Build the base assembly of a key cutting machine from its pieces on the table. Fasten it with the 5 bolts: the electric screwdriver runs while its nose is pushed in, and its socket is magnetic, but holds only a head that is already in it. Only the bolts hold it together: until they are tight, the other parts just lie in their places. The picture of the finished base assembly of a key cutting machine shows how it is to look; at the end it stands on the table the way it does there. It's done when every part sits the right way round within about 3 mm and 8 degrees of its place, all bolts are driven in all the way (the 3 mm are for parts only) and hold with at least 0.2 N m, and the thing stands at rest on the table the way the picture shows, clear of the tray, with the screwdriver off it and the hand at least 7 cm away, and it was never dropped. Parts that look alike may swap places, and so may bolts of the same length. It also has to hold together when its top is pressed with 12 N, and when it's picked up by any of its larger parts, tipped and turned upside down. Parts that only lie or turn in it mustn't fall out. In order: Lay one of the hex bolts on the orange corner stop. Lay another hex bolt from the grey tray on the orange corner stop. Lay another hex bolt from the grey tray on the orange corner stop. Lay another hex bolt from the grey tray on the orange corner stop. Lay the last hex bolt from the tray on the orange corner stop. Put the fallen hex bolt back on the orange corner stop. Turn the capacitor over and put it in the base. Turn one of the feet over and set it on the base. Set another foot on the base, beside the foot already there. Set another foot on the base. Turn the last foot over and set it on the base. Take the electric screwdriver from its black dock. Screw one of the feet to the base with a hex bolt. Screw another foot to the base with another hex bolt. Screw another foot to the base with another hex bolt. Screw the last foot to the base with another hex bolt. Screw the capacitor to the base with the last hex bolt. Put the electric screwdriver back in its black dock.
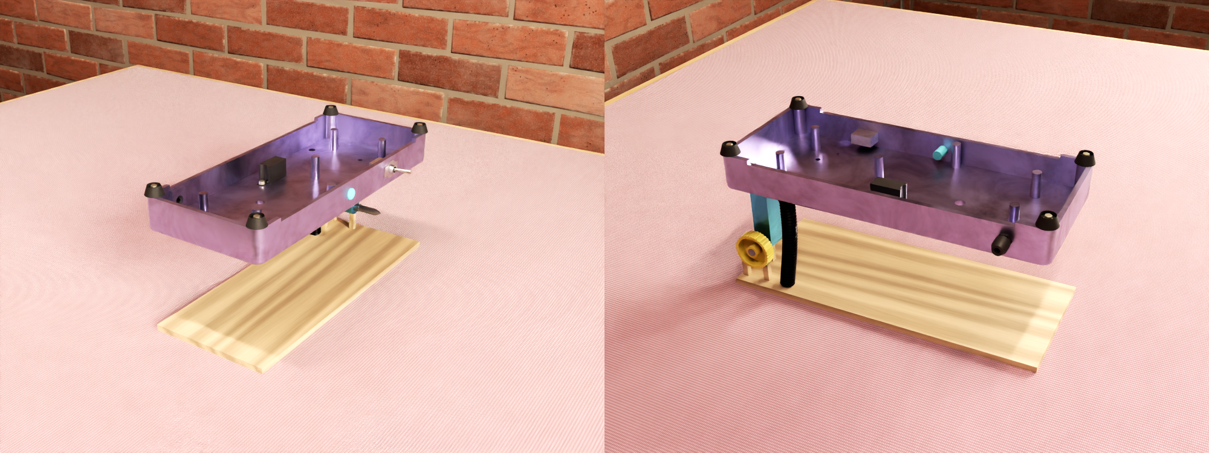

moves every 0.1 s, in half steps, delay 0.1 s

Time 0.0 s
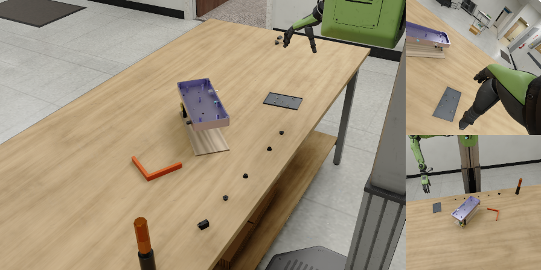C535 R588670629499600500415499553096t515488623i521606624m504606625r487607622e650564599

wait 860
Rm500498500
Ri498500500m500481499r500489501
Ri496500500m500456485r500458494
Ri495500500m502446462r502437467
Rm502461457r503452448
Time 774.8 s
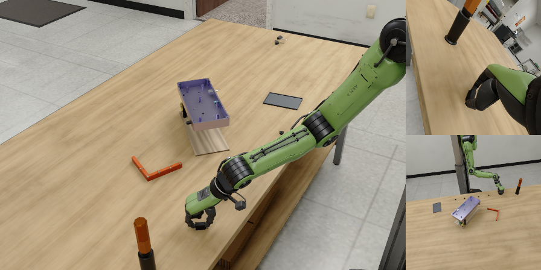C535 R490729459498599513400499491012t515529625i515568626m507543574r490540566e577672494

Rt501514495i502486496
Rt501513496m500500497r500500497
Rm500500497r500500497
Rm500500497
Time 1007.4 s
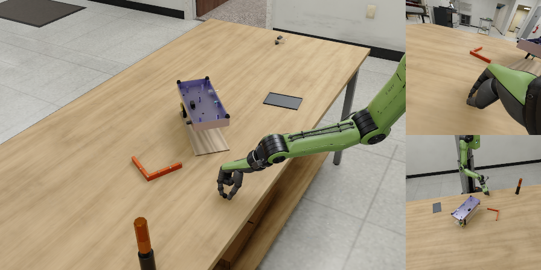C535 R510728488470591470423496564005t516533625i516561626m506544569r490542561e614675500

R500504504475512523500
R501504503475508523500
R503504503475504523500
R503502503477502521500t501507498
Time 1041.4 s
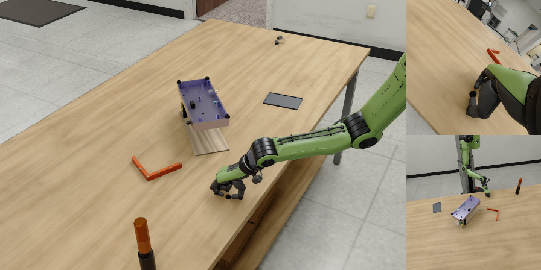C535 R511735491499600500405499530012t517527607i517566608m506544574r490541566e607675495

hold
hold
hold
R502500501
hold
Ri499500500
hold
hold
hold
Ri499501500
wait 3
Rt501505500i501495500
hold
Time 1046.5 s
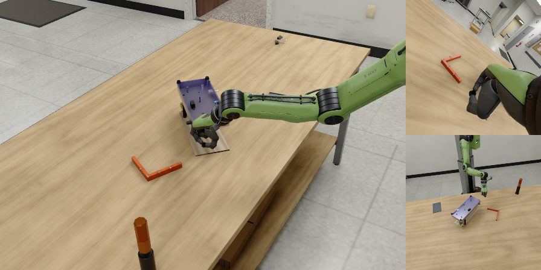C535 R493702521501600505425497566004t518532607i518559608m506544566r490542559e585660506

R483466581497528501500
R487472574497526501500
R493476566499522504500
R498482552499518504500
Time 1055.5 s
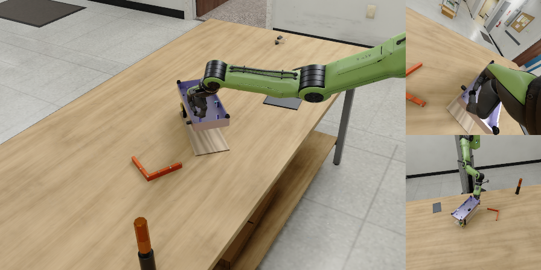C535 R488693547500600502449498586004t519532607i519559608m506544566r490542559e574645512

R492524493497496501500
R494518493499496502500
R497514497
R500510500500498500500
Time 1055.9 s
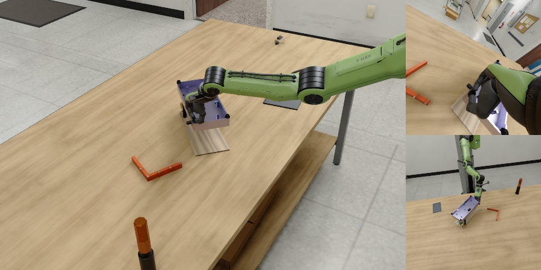C535 R487697546499600501446499584004t519532607i519559608m506544566r490542559e573646510

hold
hold
Rt499503498
hold
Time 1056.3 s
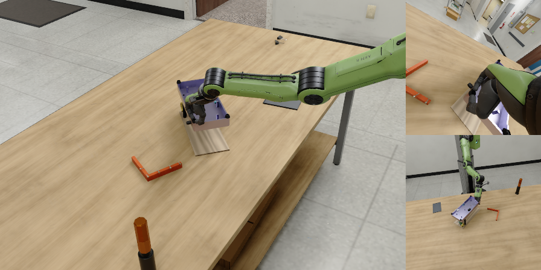C535 R487698546499600501445499584004t519532607i519559608m506544566r490542559e573646510

hold
hold
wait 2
R501502498
hold
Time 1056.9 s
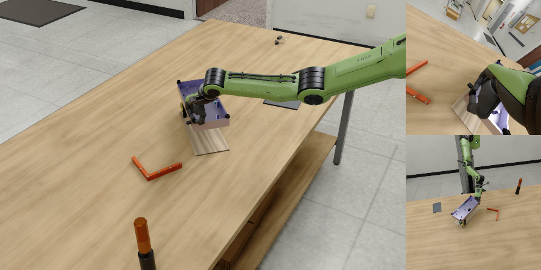C535 R487698546499600501445499584004t518532607i519559608m506544566r490542559e573646510

R501504498
hold
R500504500
R498502499500498500500
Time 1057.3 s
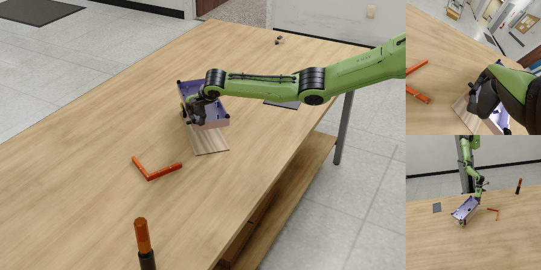C535 R487699546499600501445499584004t518532607i519559608m506544566r490542559e573646510

hold
R500502500t501502499
hold
hold
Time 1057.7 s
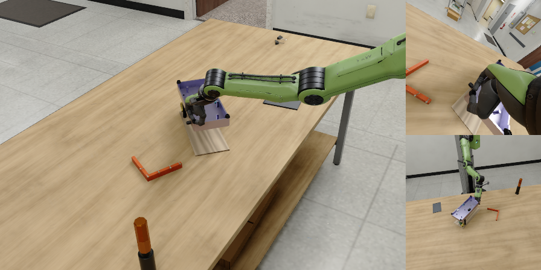C535 R487699545499600501445499583004t517532607i519559608m506544566r490542559e573646510

hold
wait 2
Rt500501499i500498499
Rt500501500i500499500
Rt500498500i500501500
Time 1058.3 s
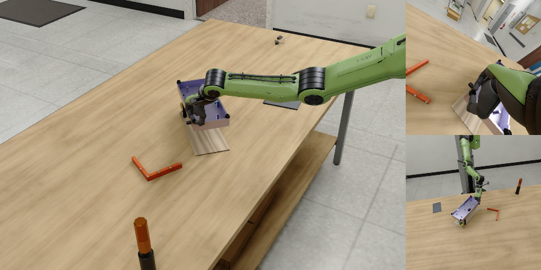C535 R487699545499600501445499583004t518532607i518560608m506544566r490542559e573646510

Rt500496501i500503500
Rt500495501i500505500
Rt500497500
Ri499504500
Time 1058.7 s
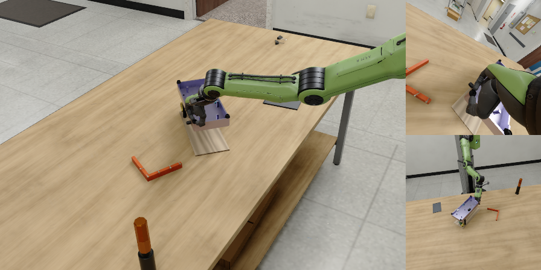C535 R487699545499600501445499583009t518529607i518562607m506544566r490542559e573646510

hold
Ri499502501
Ri500501501
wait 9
Ri500500501
hold
hold
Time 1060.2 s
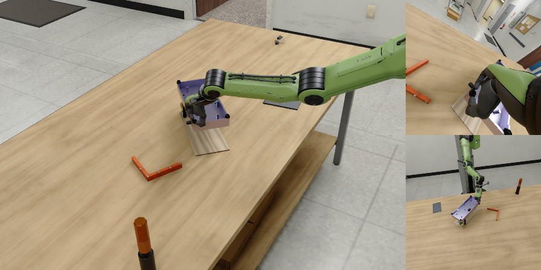C535 R487699546499600501445499583012t518528607i518565608m506544566r490542559e573646510

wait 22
Ri500501500
Ri500500499
Ri500500499
Ri500500501
Ri500500501
hold
hold
hold
hold
hold
hold
hold
hold
hold
hold
hold
hold
hold
hold
hold
hold
Ri499500501
hold
Ri500501501
hold
hold
R500502500
hold
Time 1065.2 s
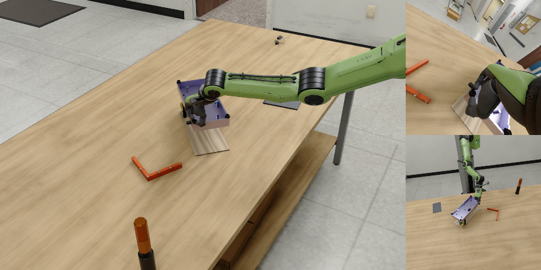C535 R487699546499600501445499583012t518528607i518565608m506544566r490542559e573646510

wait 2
R500490500500502500500
R500470500500504500500
R499454502501504498500i500501500m500500502r500499502
R500446500501504498500t500501500i500500499m500500505r500499504
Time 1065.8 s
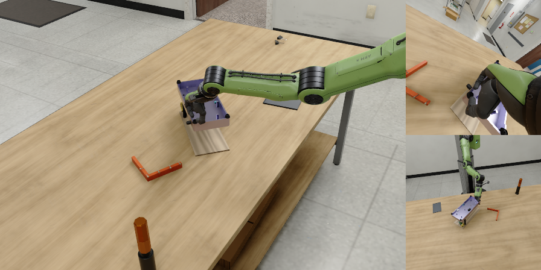C535 R487695546499600501446499584012t518528607i518565609m506544566r490542559e573646510

R503458499m500500506r500499505
R502482501502502501500m500500505r500500504
Rr500500503
R500500500500500500500
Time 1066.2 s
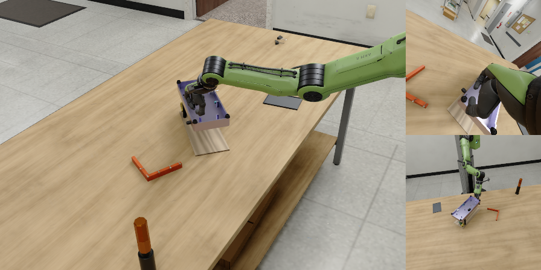C535 R487688546499600502448498585011t518528607i518565608m506543573r490541565e573645512

Rm500500501
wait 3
Rt500499501i499501502
Rt500494508i499508510m499501509
Rt501484516i500523517m498512533
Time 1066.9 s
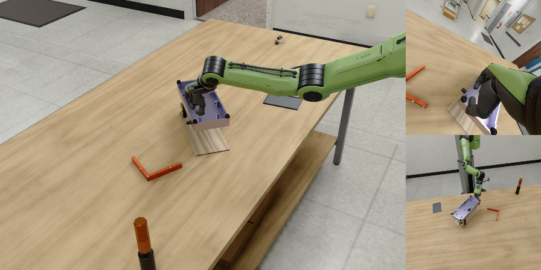C535 R487688546499600502448498585012t518528608i517567610m506543575r490540566e573645512

Rt500471516i504533513m499541547
Rt498468507i504526504m501554536
Rt498477500i506512500m502546516
Rt498489498i504505499m501525502
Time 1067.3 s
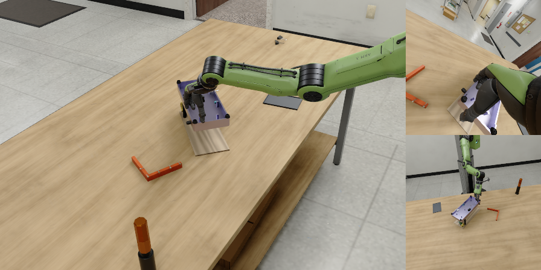C535 R487688546499600502448498585086t517495625i520601625m506589625r490540566e573645512

Ri502503500m500511500
Rm500504499
hold
hold
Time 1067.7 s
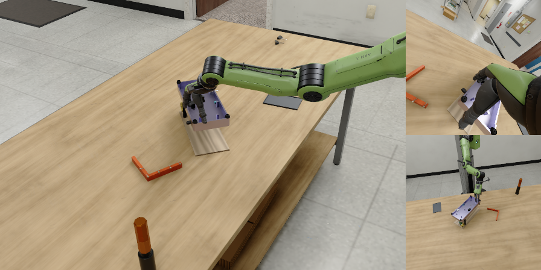C535 R487688546499600502448498585096t516488623i523605624m506606625r490540566e573645512

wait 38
Ri500499500m500499500
R500488496t499508501i500487501m500490500
R496472488500498500500t499511501i500484501m500488500
R492464469501494498500t500513500i500487500m500488500
R487466448499486497500t500512500i500488500m500488500
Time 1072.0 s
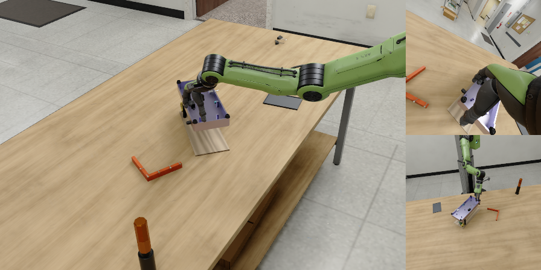C535 R487685545499600502448498585085t515496624i523593625m506597625r490540566e572644512

R485470426499480497500t500513500i500494500m500488500
R486474412499476497500t500506500i500495500m500494500
R489474404498474499500t500505500i500497500m500495500
R491470403498474499500t500501500i500499500m500499500
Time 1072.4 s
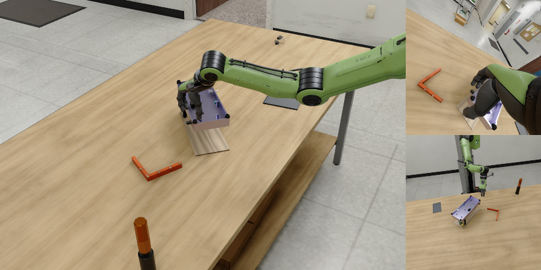C535 R484679530501600501436500577058t515510624i523583625m506584625r490540566e571646507

R493466405498474499500t500507500i500496500m500496500r500500499
R494464408498474499500t501515499i500492500m500493499r500500497
R496464413498474499500t501517498i500491499m500491498
R500466419500476500500t500496500i500503500m500501500r500500502
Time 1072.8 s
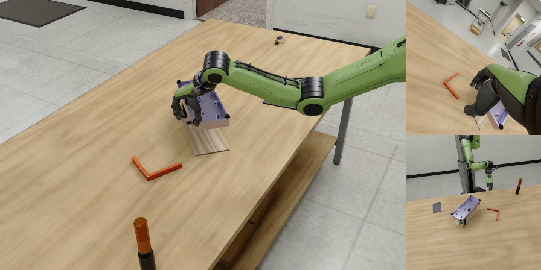C535 R483671510501600501422500563045t515518624i523577625m506579625r490541564e570649500

R504470425499478502500t499489501
R505474434499480502500r500500502
R507480447500484500500
R507484458500488500500
